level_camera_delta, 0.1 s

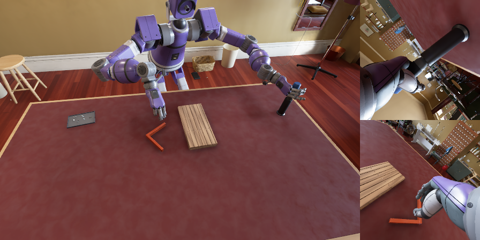R -89 648 645, 0 100 0, 40 0 -92, 27, tips 15 26 125, 24 68 126, 7 68 126, -10 40 66. L 683 626 814, 99 6 -14, 15 -14 98, 23, tips 15 -39 125, 21 -97 125, 4 -58 126, -12 -56 121. Base. Camera 789, 1 73 68, 100 -2 0

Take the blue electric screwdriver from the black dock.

R500500500500500500499t500500500i500499500r500500500 L500500500500500500493t500493498i500503501m500502499r500492500 B500500500
